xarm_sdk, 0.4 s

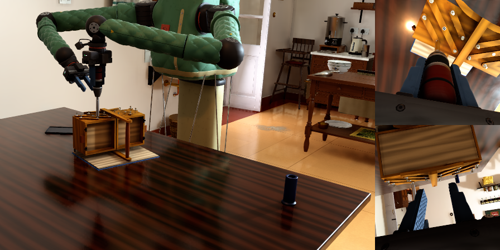R 673 -46 237, 8 83 -56, -99 10 0, 33. L 797 154 307, 0 0 -100, -100 0 0, 35. Camera 1955 1449 631, -78 -57 -27, -60 80 5
right.set_servo_cartesian([673.4, -45.8, 237.3, -180.0, 56.2, -95.8])
right.set_gripper_position(258)
left.set_servo_cartesian([796.7, 154.2, 306.7, -179.9, -0.2, -90.0])
left.set_gripper_position(273)

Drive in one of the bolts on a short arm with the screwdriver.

right.set_servo_cartesian([673.2, -45.6, 237.6, -179.9, 56.1, -95.8])
left.set_servo_cartesian([795.1, 159.3, 323.8, -180.0, -0.1, -90.0])
left.set_gripper_position(196)
